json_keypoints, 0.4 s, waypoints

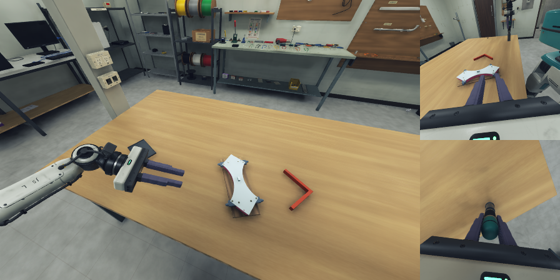R 65 -786 168, -1 -1 -100, -87 -50 2, 36. L 394 99 169, -3 -93 -37, -100 3 0, 30. Base. Head 0 44. Camera 152 -1 574, 72 0 -69, 0 -100 0
{"right": {"points": [67.2, -785.1, 288.3, 89.8, -772.1, 167.8, 41.1, -800.3, 168.8]}, "left": {"points": [398.1, 210.6, 214.2, 369.2, 100.2, 169.5, 419.2, 98.5, 169.4]}, "base": [0.0, 0.0, 0.000], "head": [-0.002, 0.766]}

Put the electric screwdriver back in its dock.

{"right": {"points": [65.6, -785.3, 287.1, 74.6, -780.4, 167.1, 57.4, -790.5, 167.1]}, "left": {"points": [398.1, 210.8, 214.6, 369.3, 100.5, 169.5, 419.2, 98.9, 169.3]}, "base": [-0.2, -0.1, 0.000]}
